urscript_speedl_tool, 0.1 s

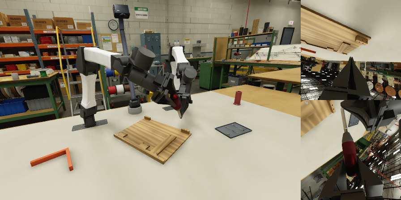R 87 185 509, 87 49 -7, 42 -66 62, 35. L 139 310 622, -30 71 -63, 91 1 -42, 1. Camera 1161, -2 33 94, 100 5 0

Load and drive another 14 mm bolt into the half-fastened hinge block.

speedl(in_tool([-0.004, 0.000, 0.000, -0.33, 0.00, -0.20]), a=5) # right
rq_move(170) # right
speedl(in_tool([-0.004, 0.006, -0.003, 0.40, 0.04, 0.01]), a=5) # left
rq_move(255) # left
